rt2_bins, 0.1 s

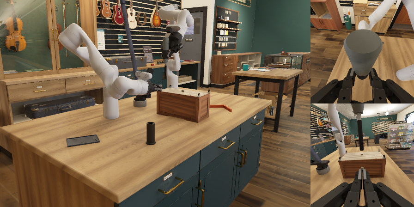R 414 -294 232, -9 99 -14, 99 8 -8, 2. L 409 -219 405, 10 -75 -66, -99 -14 0, 30. Camera 1226 -1304 464, -62 75 -24, 77 64 1

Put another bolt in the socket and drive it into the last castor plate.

0 127 136 130 130 124 128 255 128 128 128 128 128 128 255
